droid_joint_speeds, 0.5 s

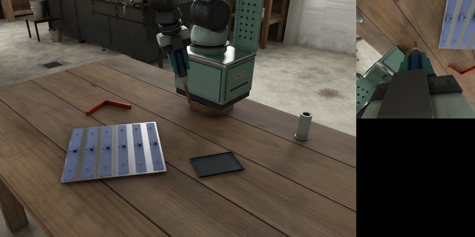R joints 13 14 29 136 4 43 -48, 260 67 257, -22 11 -97, 84 -48 -24, 31. Camera 975 748 609, -63 -61 -48, -70 72 0

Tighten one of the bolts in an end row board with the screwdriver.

[0.27, 0.47, -0.27, -0.45, -0.17, 0.15, -0.25, 1.00]
